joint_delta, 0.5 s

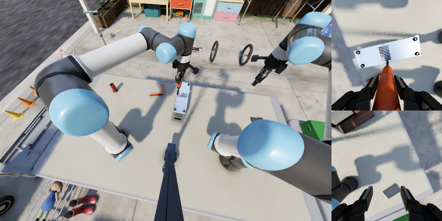R joints -20 -17 99 83 90 100, 451 -420 380, 0 0 -100, 87 -50 0, 60. L joints 33 6 88 94 90 -72, 433 12 323, 0 -1 -100, -96 27 -1, 42. Camera -95 12 846, 48 9 -87, 18 -98 0

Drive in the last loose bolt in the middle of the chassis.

L524525428454500527491
